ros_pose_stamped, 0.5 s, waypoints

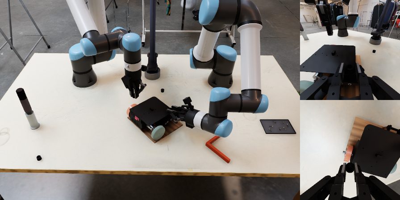R 382 -83 166, -1 0 -100, 53 85 -1, 18. L 443 107 111, -67 -68 -28, -71 70 -1, 28. Camera 1334 13 937, -76 -2 -65, -2 100 0
right_pose: {position: {x: 0.3824, y: -0.0832, z: 0.1660}, orientation: {x: -0.275, y: -0.961, z: 0.003, w: 0.004}}
right_gripper: {position: 0.0182}
left_pose: {position: {x: 0.4427, y: 0.1070, z: 0.1109}, orientation: {x: 0.306, y: -0.739, z: 0.233, w: 0.552}}
left_gripper: {position: 0.0275}

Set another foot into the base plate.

right_pose: {position: {x: 0.4173, y: -0.0877, z: 0.1396}, orientation: {x: -0.260, y: -0.966, z: 0.002, w: 0.000}}
right_gripper: {position: 0.0000}
left_pose: {position: {x: 0.4427, y: 0.1070, z: 0.1112}, orientation: {x: 0.306, y: -0.739, z: 0.233, w: 0.552}}
